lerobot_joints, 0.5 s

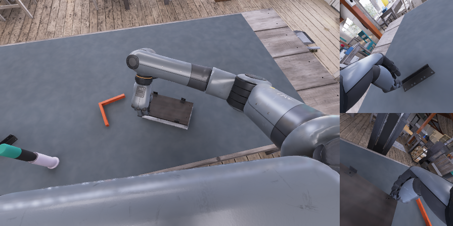R joints 52 17 -61 78 91 -92 -94, 441 52 86, -1 1 -100, -92 40 1, 0, tips 17 40 123, 24 54 124, 6 53 124, -14 43 56. L joints -18 91 -37 79 29 -13 97, 358 731 63, 0 0 -100, -67 -74 0, 10, tips 16 -33 124, 25 -60 124, 6 -60 124, -13 -40 66. Torso joints 715. Base. Camera 113 -8 689, 45 -6 -89, -12 -99 0
{"right_j1.pos": 52.1, "right_j2.pos": 17.2, "right_j3.pos": -60.6, "right_j4.pos": 77.9, "right_j5.pos": 90.7, "right_j6.pos": -91.6, "right_j7.pos": -93.8, "right_grip.pos": 0, "right_thumb_x.pos": 17.0, "right_thumb_y.pos": 39.6, "right_thumb_z.pos": 122.5, "right_index_x.pos": 24.1, "right_index_y.pos": 53.8, "right_index_z.pos": 124.0, "right_middle_x.pos": 5.6, "right_middle_y.pos": 52.8, "right_middle_z.pos": 123.5, "right_ring_x.pos": -13.6, "right_ring_y.pos": 42.9, "right_ring_z.pos": 56.2, "left_j1.pos": -18.1, "left_j2.pos": 91.2, "left_j3.pos": -37.2, "left_j4.pos": 79.0, "left_j5.pos": 28.9, "left_j6.pos": -13.5, "left_j7.pos": 96.6, "left_grip.pos": 10, "left_thumb_x.pos": 16.3, "left_thumb_y.pos": -33.3, "left_thumb_z.pos": 123.6, "left_index_x.pos": 24.7, "left_index_y.pos": -60.2, "left_index_z.pos": 124.3, "left_middle_x.pos": 5.6, "left_middle_y.pos": -59.6, "left_middle_z.pos": 124.3, "left_ring_x.pos": -13.1, "left_ring_y.pos": -40.3, "left_ring_z.pos": 66.5, "t1.pos": 714.8, "forward.pos": 0.0, "left.pos": 0.0, "turn_left.pos": 0.0}

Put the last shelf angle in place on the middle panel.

{"right_j1.pos": 52.8, "right_j2.pos": 16.3, "right_j3.pos": -62.0, "right_j4.pos": 76.5, "right_j5.pos": 89.6, "right_j6.pos": -92.1, "right_j7.pos": -95.7, "right_grip.pos": 0, "right_thumb_x.pos": 18.0, "right_thumb_y.pos": 51.0, "right_thumb_z.pos": 118.7, "right_index_x.pos": 23.2, "right_index_y.pos": 47.2, "right_index_z.pos": 121.5, "right_middle_x.pos": 5.6, "right_middle_y.pos": 47.5, "right_middle_z.pos": 120.7, "right_ring_x.pos": -13.4, "right_ring_y.pos": 42.4, "right_ring_z.pos": 56.3, "left_j1.pos": -18.0, "left_j2.pos": 91.1, "left_j3.pos": -37.3, "left_j4.pos": 78.9, "left_j5.pos": 29.0, "left_j6.pos": -13.4, "left_j7.pos": 96.5, "left_grip.pos": 10, "left_thumb_x.pos": 16.4, "left_thumb_y.pos": -33.3, "left_thumb_z.pos": 123.6, "left_index_x.pos": 24.5, "left_index_y.pos": -59.7, "left_index_z.pos": 124.3, "left_middle_x.pos": 5.6, "left_middle_y.pos": -58.9, "left_middle_z.pos": 124.3, "left_ring_x.pos": -13.2, "left_ring_y.pos": -40.3, "left_ring_z.pos": 66.6, "t1.pos": 714.8, "forward.pos": 0.0, "left.pos": 0.0, "turn_left.pos": 0.0}
